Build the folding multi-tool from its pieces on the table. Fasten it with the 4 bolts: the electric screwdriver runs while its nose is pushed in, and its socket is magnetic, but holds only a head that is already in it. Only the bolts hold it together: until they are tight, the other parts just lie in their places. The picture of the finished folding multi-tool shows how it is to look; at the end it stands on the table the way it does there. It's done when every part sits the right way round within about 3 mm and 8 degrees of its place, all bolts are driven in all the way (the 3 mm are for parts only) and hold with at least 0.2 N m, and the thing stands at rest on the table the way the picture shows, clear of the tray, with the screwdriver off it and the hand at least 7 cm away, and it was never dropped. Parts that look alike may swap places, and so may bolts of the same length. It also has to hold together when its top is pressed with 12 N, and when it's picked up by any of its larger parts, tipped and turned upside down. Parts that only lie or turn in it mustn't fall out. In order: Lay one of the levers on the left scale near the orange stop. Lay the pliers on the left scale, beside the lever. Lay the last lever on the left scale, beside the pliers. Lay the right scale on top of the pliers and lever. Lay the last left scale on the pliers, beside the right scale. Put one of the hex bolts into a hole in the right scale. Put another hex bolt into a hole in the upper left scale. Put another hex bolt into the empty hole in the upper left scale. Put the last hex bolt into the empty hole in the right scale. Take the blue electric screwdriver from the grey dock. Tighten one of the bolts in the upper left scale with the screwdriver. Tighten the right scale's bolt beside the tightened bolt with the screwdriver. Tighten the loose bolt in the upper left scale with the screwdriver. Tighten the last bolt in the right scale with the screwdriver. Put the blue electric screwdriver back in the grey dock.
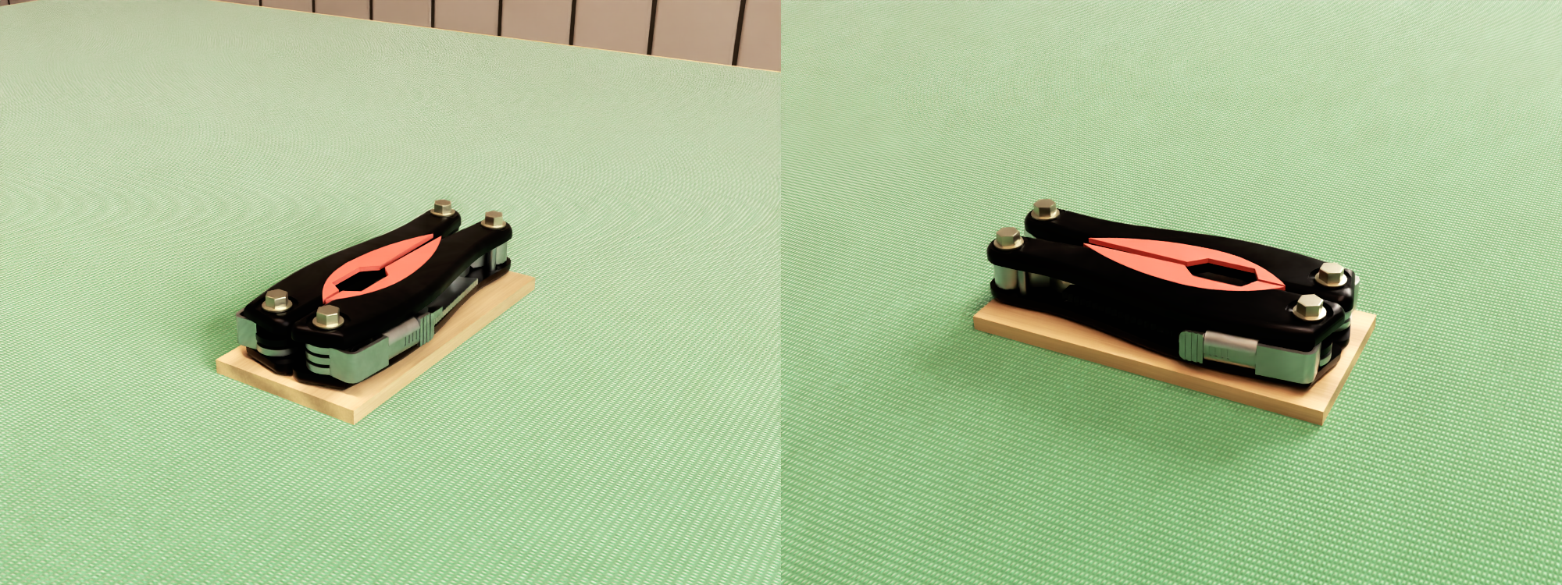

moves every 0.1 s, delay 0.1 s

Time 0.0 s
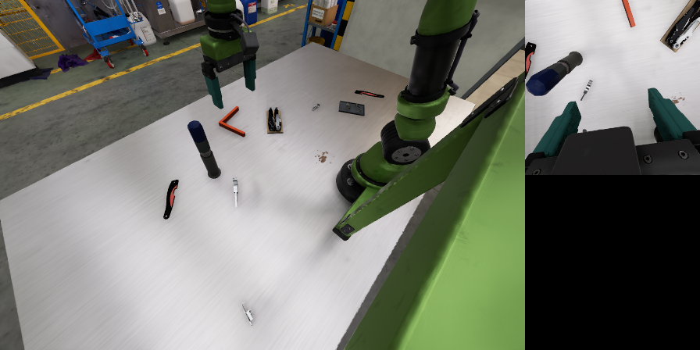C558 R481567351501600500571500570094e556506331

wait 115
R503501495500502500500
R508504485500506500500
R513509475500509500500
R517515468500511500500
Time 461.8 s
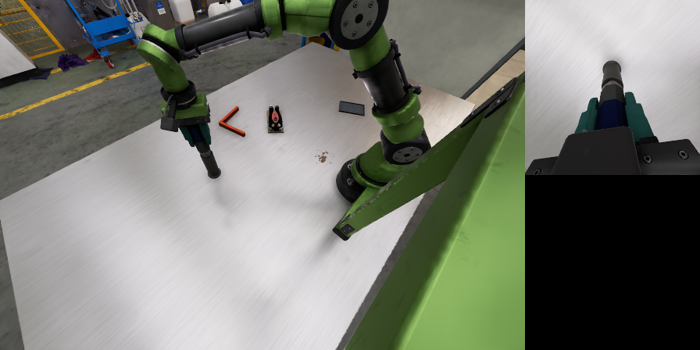C558 R455593336501600500598499518034e531522334

hold
hold
hold
hold
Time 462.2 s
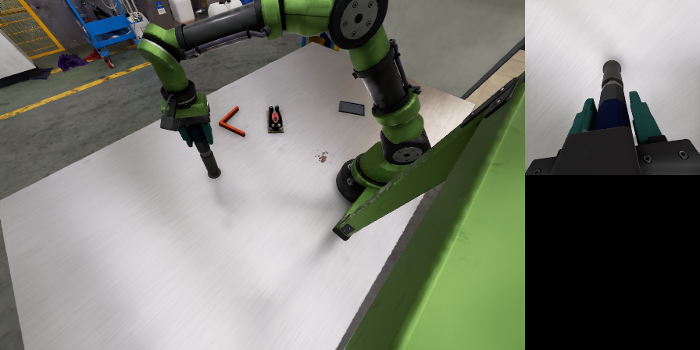C558 R455592336501600499598499518052e531522334

R500499500
R500492500
R500483500
R501472501
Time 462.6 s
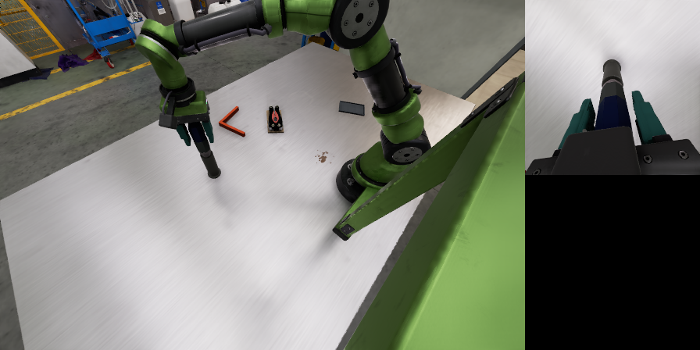C558 R455590336501600499598500518052e531522334

R501464502
R500459501
R500462500
R500473500
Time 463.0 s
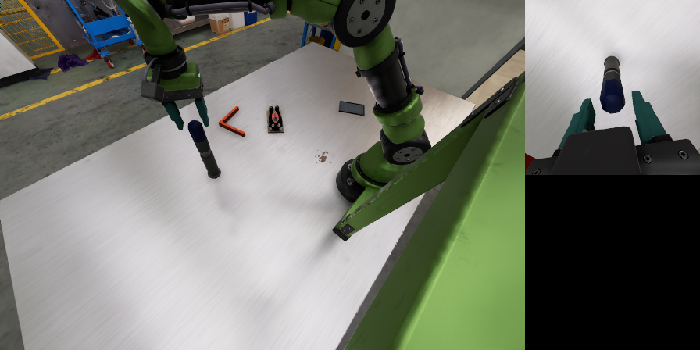C558 R455572336500600499598500518052e532521332

R500486500
R500495500
hold
hold
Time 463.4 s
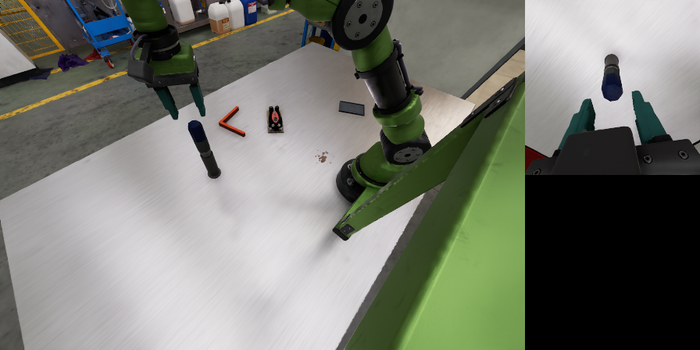C558 R455569336501600499598499518052e531522332

hold
hold
hold
hold
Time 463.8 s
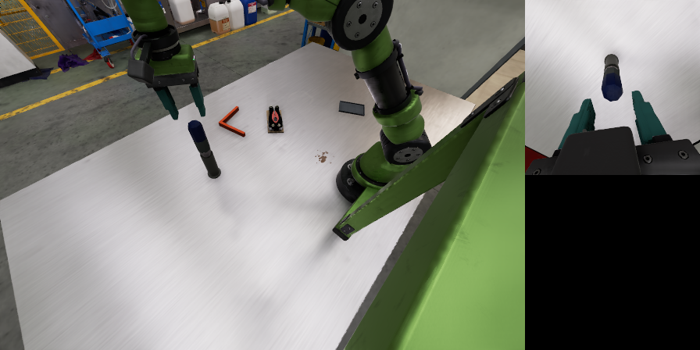C558 R455569336501600499598499518052e531522332

hold
hold
hold
hold
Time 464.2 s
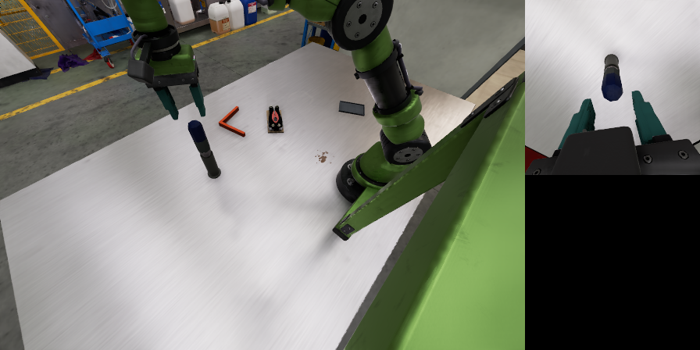C558 R455569336501600499598499518052e531522332

done
